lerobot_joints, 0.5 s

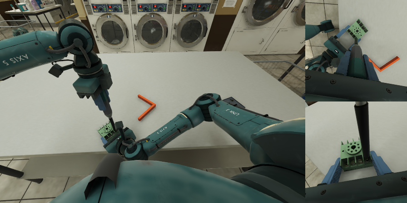R joints 59 17 -108 114 -12 -72 -88, 407 77 19, 77 44 -46, 50 -87 0, 65. L joints 95 24 -83 102 -83 98 143, 418 53 203, -1 1 -100, 91 -42 -1, 28. Torso joints 326. Base. Head -17 46. Camera 106 -24 495, 66 -21 -72, -30 -95 0
{"right_j1.pos": 59.4, "right_j2.pos": 17.2, "right_j3.pos": -107.9, "right_j4.pos": 113.6, "right_j5.pos": -12.3, "right_j6.pos": -71.7, "right_j7.pos": -87.6, "right_grip.pos": 59, "left_j1.pos": 94.9, "left_j2.pos": 24.3, "left_j3.pos": -83.2, "left_j4.pos": 101.6, "left_j5.pos": -83.3, "left_j6.pos": 98.2, "left_j7.pos": 143.3, "left_grip.pos": 26, "t1.pos": 325.6, "forward.pos": 0.0, "left.pos": 0.0, "turn_left.pos": 0.0, "pan.pos": -17.5, "tilt.pos": 45.9}

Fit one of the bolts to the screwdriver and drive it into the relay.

{"right_j1.pos": 59.3, "right_j2.pos": 17.2, "right_j3.pos": -108.0, "right_j4.pos": 113.1, "right_j5.pos": -12.1, "right_j6.pos": -71.3, "right_j7.pos": -87.5, "right_grip.pos": 50, "left_j1.pos": 94.4, "left_j2.pos": 24.4, "left_j3.pos": -83.5, "left_j4.pos": 101.8, "left_j5.pos": -83.8, "left_j6.pos": 97.6, "left_j7.pos": 143.4, "left_grip.pos": 0, "t1.pos": 325.5, "forward.pos": 0.1, "left.pos": 0.1, "turn_left.pos": 0.0, "pan.pos": -17.5, "tilt.pos": 45.9}
